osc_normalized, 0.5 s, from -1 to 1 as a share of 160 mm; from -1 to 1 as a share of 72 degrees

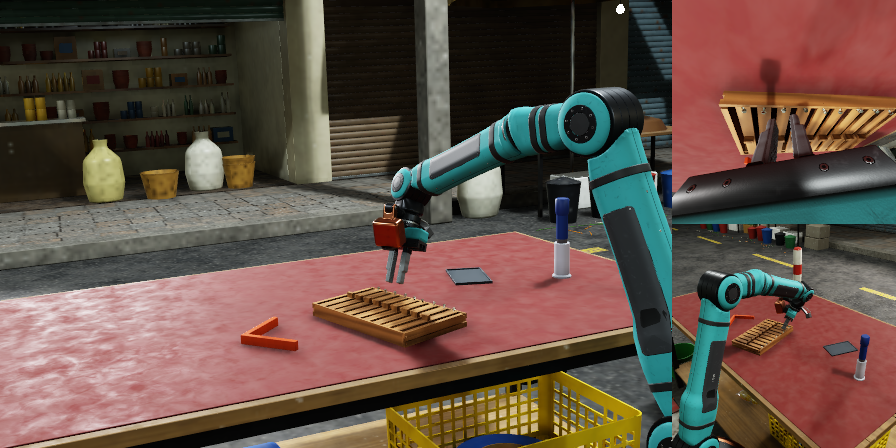R 758 141 68, -18 39 -90, -90 -43 -1, 18. Base. Camera -666 1140 532, 85 -50 -19, -52 -85 -5

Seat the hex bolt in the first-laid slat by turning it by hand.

[-0.629, -0.053, 0.018, -0.129, -0.132, 0.440, 0.67, 0.000, 0.000, 0.000]
